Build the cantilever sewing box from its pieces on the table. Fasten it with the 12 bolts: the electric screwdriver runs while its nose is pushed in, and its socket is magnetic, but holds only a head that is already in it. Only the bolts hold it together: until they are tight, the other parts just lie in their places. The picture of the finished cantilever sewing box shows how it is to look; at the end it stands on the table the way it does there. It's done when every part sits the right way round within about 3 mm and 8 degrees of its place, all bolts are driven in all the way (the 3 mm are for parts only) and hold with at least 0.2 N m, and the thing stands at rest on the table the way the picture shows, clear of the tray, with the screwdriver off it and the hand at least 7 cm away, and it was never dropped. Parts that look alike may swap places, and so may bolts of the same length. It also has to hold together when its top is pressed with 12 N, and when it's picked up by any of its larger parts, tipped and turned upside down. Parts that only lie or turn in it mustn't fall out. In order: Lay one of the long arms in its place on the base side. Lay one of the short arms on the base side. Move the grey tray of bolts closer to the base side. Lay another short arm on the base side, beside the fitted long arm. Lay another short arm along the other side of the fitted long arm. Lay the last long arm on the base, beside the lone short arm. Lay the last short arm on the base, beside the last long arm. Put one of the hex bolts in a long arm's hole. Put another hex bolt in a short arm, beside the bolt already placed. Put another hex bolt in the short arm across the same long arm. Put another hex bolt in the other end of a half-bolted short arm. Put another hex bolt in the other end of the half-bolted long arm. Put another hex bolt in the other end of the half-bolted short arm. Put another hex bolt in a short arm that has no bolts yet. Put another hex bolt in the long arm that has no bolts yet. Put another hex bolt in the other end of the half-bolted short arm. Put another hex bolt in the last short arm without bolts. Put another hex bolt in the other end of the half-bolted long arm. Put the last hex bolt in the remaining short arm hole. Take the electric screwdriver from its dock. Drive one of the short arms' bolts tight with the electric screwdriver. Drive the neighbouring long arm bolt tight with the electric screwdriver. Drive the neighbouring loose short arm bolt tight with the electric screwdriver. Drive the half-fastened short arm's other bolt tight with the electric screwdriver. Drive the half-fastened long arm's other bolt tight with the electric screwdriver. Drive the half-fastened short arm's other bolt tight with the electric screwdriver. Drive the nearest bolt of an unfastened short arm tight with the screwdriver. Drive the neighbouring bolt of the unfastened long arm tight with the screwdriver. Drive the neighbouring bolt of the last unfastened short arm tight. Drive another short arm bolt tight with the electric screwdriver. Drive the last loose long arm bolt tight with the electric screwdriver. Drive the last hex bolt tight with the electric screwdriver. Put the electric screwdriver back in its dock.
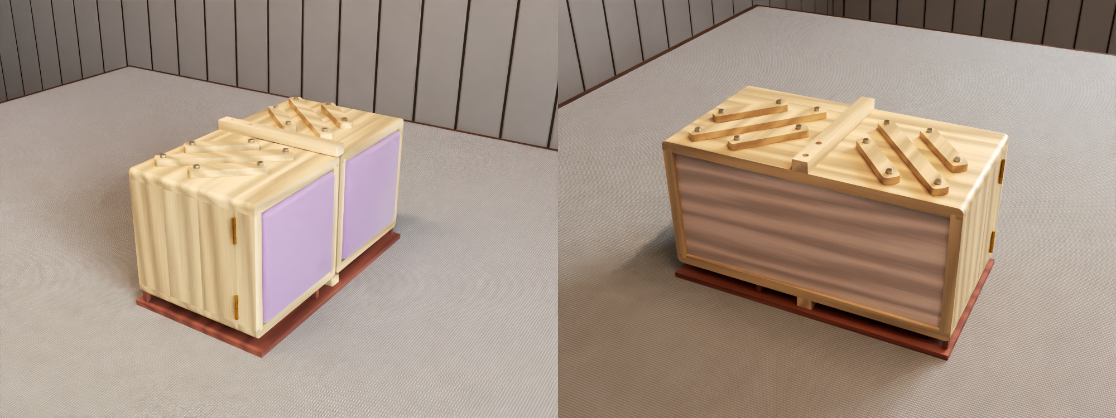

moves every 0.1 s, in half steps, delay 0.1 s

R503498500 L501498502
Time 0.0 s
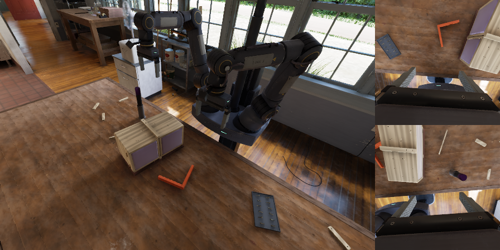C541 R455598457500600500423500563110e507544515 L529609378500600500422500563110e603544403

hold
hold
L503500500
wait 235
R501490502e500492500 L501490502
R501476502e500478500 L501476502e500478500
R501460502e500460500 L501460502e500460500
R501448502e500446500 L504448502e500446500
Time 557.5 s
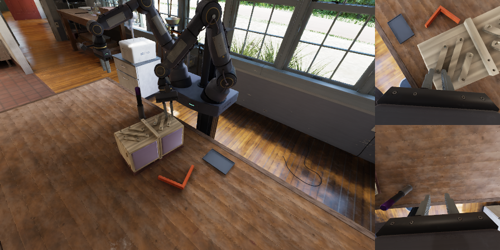C541 R381615494500600500422500563036e438531542 L483641424516593466403509479020e524528459

L505470496503504500516
L518458484504506499500
L530452471507512499500
L551458452511520498500
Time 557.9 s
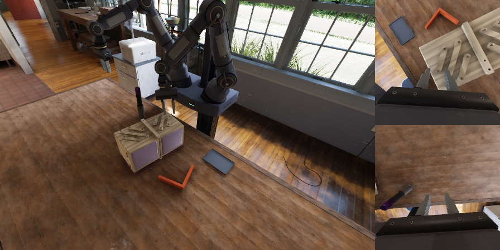C541 R381615494500600500422500563036e438531542 L485635422515593467402509482036e532525456

L566470436514524495500
L571478429516526497500
L570480428514528498500e568496472
L570480431513528499500
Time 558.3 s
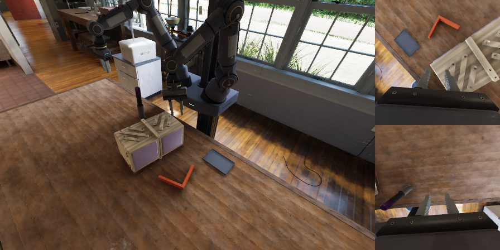C541 R381615493500600500422500563036e438531542 L496629411512596474401512498036e545524449

L571478429514528498500
L571478427514528498500
L570478428513528499500
L568478426513528499500
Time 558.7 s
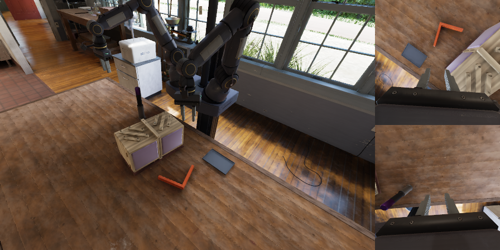C541 R381615493500600500422500563036e438530542 L512625394508598483403511522036e560524444

L568478429513528502500
L570480425513530502500e533514471
L567480431511528501500e536518465
L551486449508520501500e536520465
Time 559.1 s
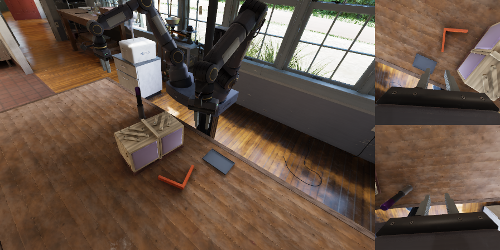C541 R381615493500600500422500563036e438530542 L526620379504599490410507542036e567527439

L533492468506514500500e540522467
L524494476503510500500e549526465
L524492476503508500500e555534462
L523492477504508502500e559540461
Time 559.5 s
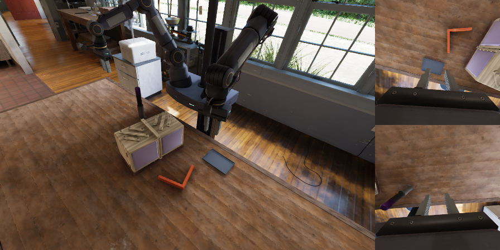C541 R381615493500600500422500563036e438530542 L533618371503600494414505551036e577532432

L523492477504510502500e562548459
L527490473504512502500e570560452
L532488469504512502500e577580445
L532486469505512503500e575596442
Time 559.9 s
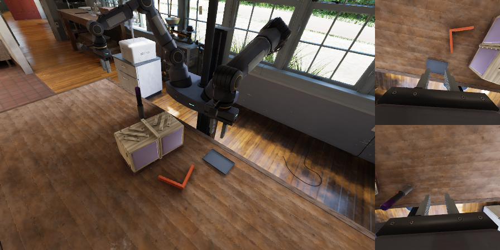C541 R381615493500600500422500563036e438530542 L537617367502600497418503557036e587540425

L529488475504512505500e560596447
L521492481e541580459
L512494492
hold
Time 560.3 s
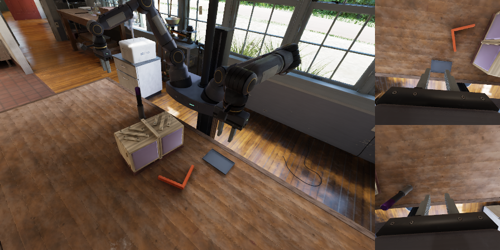C541 R381614493500600500422500563036e438530542 L543615361499600500422500563036e600558415

hold
hold
hold
B500502500
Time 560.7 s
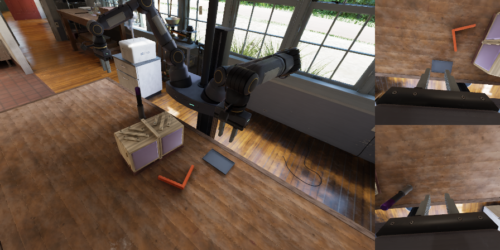C541 R381615493500600500422500563036e438530542 L543614361500600500422500563036e600559415

B500512500
L501500502 B500528500
B500543499
B501549499
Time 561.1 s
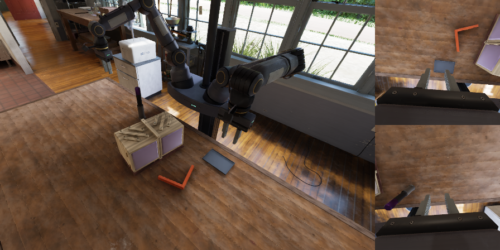C541 R388615487500600500422500563036e446530535 L551615355500600500422500563036e608559408

B501548500
B500538500
B500522500
hold
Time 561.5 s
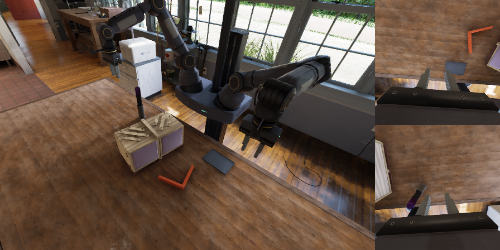C541 R402614476500600500422500563036e458530525 L564615344499600500422499563036e620559398

hold
hold
hold
hold
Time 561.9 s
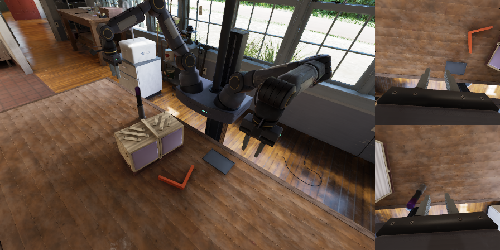C541 R401615477500600500422500563036e458530525 L563615344500600500423500563036e620559398

hold
hold
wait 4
R507500502498498501528
R520504504497496503500
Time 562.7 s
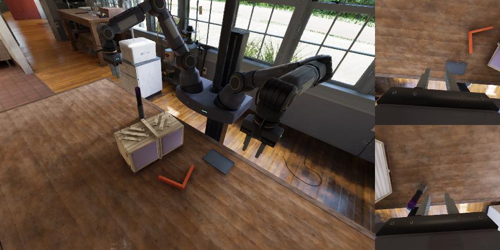C541 R401615477500600500422500563036e458530525 L563615344500600500423500563036e620559398

R538508507494492502500
R560512511490486504500
R577516512488482505500
R590518514488480508500
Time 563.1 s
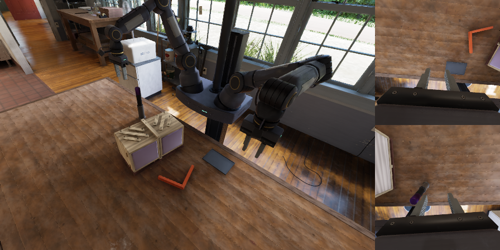C541 R410617478498600495418501557058e463528529 L563615344500600500423500563036e620559398

R588518513487480509500
R583514512488482508500
R570512510490486506500
R549508507493490504500
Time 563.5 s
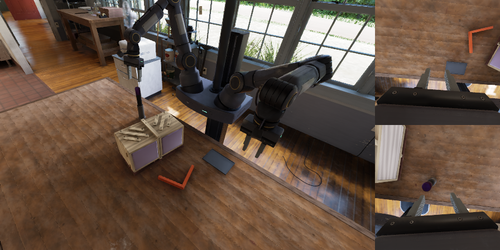C541 R429621481492599485411500545064e479523540 L563615344500600500423500563036e620559398

R528506505496492501500
R513502502
hold
hold
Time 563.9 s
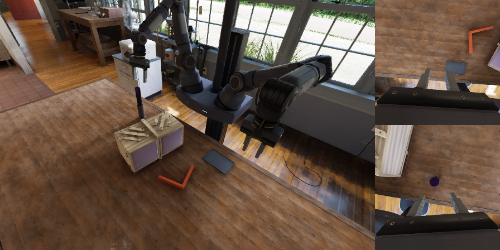C541 R433621481492598483409500541064e481523542 L563615344500600500423500563036e620559398

hold
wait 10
R500504500
R498514491
R494530481
